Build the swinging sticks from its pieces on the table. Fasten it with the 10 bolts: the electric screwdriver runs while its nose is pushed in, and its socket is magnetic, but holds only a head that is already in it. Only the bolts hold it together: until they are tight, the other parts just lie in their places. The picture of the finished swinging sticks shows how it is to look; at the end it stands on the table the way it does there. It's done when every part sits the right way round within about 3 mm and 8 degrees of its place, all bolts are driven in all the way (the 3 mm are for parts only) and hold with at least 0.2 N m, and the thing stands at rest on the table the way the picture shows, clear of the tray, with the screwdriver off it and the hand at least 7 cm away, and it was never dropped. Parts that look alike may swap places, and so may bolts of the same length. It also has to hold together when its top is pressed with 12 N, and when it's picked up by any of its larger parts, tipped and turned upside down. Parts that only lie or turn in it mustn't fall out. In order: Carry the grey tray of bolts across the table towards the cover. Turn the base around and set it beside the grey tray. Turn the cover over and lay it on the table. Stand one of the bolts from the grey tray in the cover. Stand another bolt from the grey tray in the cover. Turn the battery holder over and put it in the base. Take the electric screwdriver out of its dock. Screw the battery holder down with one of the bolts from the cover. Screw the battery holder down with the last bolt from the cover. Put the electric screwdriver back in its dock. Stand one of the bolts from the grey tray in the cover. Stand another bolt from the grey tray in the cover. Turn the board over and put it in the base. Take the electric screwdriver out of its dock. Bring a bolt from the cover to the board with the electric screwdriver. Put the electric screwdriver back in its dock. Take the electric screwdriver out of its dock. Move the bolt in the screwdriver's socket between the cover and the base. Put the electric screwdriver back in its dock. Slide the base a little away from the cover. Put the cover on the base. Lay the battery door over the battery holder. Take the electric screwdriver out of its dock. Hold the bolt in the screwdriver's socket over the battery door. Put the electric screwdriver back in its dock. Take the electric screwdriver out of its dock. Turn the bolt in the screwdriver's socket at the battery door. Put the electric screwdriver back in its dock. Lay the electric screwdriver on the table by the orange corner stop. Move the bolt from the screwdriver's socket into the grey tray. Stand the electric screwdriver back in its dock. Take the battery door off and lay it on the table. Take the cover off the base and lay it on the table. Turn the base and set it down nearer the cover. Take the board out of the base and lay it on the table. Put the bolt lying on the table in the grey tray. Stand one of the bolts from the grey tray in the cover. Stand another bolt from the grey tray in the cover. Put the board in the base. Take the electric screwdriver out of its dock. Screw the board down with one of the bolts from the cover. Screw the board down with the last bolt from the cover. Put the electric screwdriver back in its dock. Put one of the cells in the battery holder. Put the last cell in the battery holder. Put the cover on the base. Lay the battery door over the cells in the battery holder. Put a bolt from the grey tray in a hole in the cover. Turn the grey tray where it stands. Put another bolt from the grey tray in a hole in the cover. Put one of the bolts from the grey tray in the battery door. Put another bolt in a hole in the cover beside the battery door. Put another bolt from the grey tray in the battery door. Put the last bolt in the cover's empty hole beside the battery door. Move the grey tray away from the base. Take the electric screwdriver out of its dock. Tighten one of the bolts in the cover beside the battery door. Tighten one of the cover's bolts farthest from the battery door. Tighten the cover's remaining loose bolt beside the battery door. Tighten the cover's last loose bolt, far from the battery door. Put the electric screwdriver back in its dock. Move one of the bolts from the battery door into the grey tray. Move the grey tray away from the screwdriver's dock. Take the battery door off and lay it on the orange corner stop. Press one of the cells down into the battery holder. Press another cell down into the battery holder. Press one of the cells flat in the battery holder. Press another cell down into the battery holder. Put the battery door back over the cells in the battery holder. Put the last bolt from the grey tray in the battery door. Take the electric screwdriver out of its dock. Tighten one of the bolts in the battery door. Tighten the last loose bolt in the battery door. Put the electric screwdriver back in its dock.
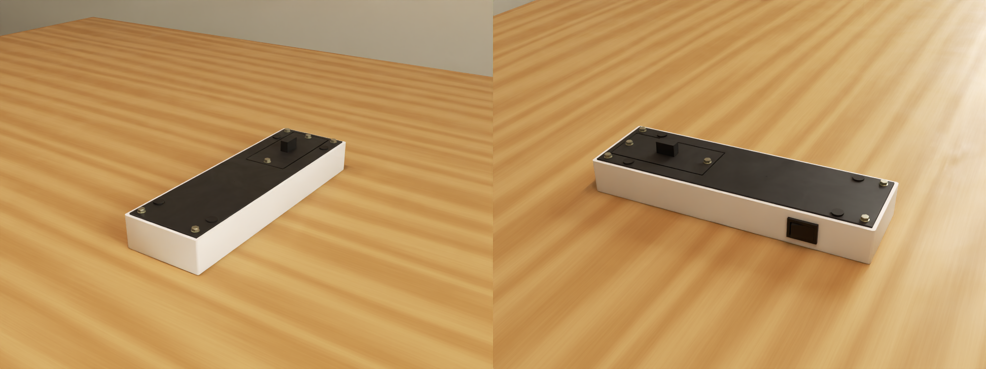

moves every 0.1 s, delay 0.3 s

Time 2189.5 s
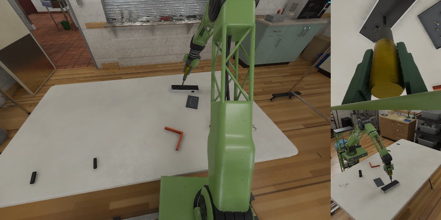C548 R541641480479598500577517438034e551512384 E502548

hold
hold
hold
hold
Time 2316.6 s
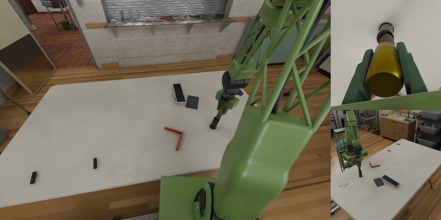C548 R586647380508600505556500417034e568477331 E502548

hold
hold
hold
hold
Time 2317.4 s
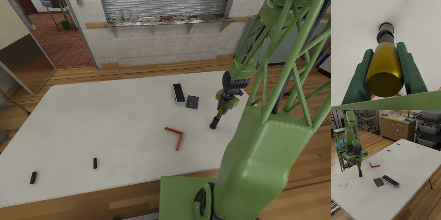C548 R586647380508600505556500417034e568477331 E502548

R500496500
R500484501
R500472501
R499462499
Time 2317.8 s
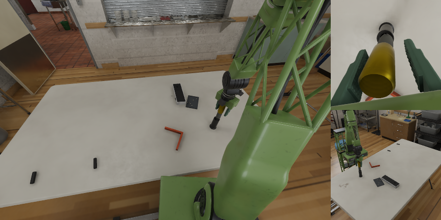C548 R586647380508600505556500417056e568477331 E502548

R498458499499500502500
R492463501497500507500
R485474505495501513500
R476485507492503519500
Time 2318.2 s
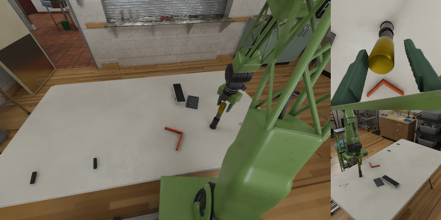C548 R585635380508600505556500417056e564472319 E502548

R470491507490503524500
R467494509488503526500
R466493508488503527505
R465493508488503527500
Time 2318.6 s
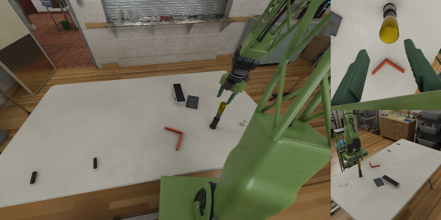C548 R579622382489599498554504416056e564469312 E502548

R466493507487503526500
R468492508486503526500
R470491508486503527505
R472490508486502527500
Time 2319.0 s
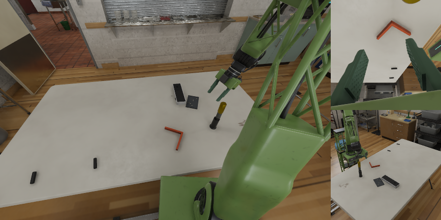C548 R563619385452586483548509413061e570474325 E502548

R472489508486502526500
R472488509486502526500
R472488509486501525500
R475490510487501524500
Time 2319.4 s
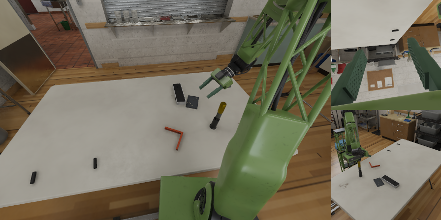C548 R550614389423556470541508409066e576483342 E502548

R479491508488501521500
R485494505491500516500
R489497503494500510500
R494499501496500505500
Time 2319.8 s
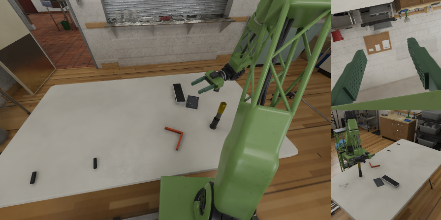C548 R537608393409519464537505407066e579495360 E502548

R498500500498500503500
hold
R500500500
hold
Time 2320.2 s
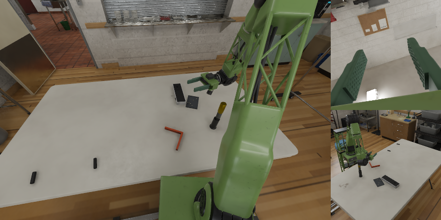C548 R532606394407500463537502407066e578501368 E502548

hold
hold
hold
B500501496
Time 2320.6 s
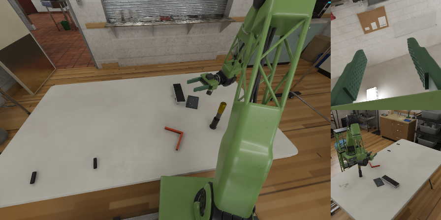C548 R532606394407498463537502407066e578502369 E502548

B499502486
B499504472
B499506458
B498508447
B497510439
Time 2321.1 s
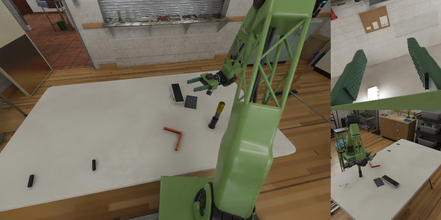C548 R532606394407498463537502407066e577502369 E502548

B496510432
B496510429
B496510428
B495510431
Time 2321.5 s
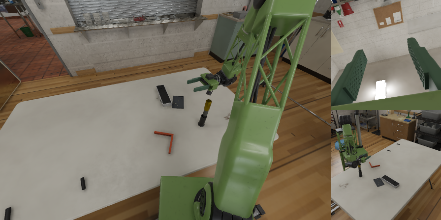C548 R532606394407498463537502407066e576502370 E502548

B495509436
B495508443
B495506453
B497504466
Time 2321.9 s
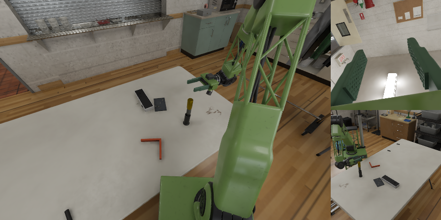C548 R532606394407498463537502407066e576502370 E502548

B498502479
hold
hold
hold
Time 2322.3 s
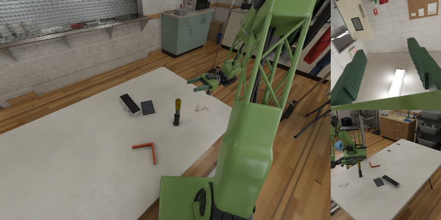C548 R532606394407498463537502407066e578502369 E502548

hold
hold
hold
hold
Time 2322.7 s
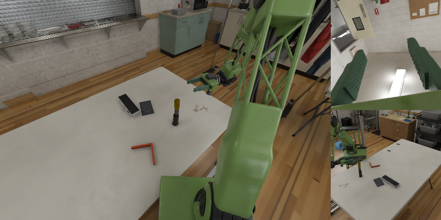C548 R532606394407498463537502407066e578502369 E502548

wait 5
R500502500
R502512500
R503524499
R504536500500501500500
R504544501
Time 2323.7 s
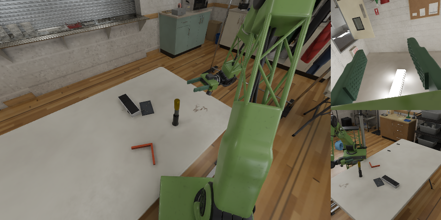C548 R532607394407498463537502407066e579502369 E502548

R504545501
R504541500
R504530499500501499500
R503521500
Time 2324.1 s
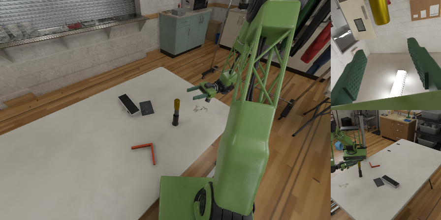C548 R534624394407498464536502407066e583512379 E502548

R501511499
R500505501
hold
R500500500
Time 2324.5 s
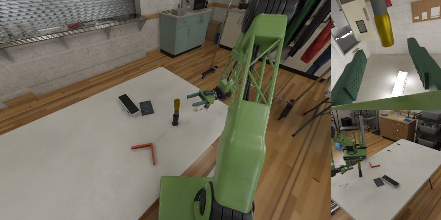C548 R536636394406499465535502406066e587523389 E502548

hold
hold
hold
hold
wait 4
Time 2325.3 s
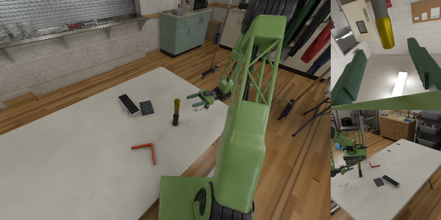C548 R536637395406499465535501406066e587524389 E502548

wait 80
R494502498
R483507494499500500500
R473511491499500499496
R468513489499500499500
R470513488499500499500
R477511492
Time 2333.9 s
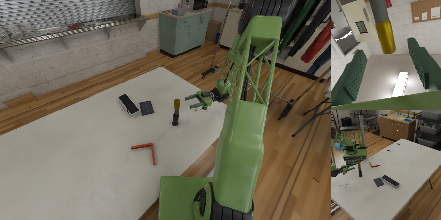C548 R530639393406499465535501406066e585525391 E502548

R486507494
R493504497
R497502499
hold
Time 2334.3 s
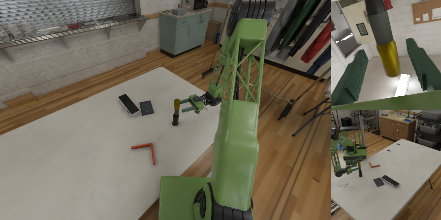C548 R519644388406499465535499406062e576528395 E502548

hold
hold
hold
hold
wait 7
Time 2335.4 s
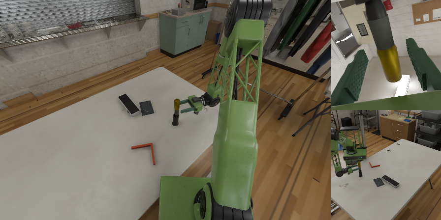C548 R518645388406500465535499406062e575529396 E502548

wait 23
R496499499499500500500
R492498497
R490498496
R490498496499500500500
R489498497
R490498497
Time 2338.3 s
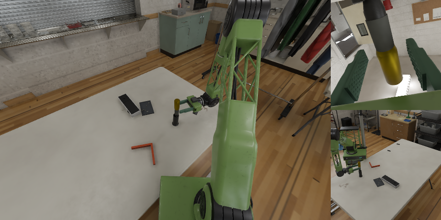C548 R515644387406499465535498406062e573528396 E502548

R492498496
R495499497
hold
hold
